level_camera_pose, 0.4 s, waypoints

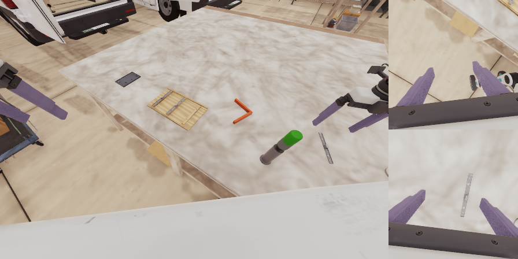R 579 431 317, -1 100 2, 97 1 -24, 128. L -414 267 230, -1 99 14, 99 0 10, 90. Base. Camera 554, 0 82 57, 100 0 0
R645608329499600502597501476128 L397567308499599514599500510090 B500500500

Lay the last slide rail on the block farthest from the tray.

R657612323500600500597500476128
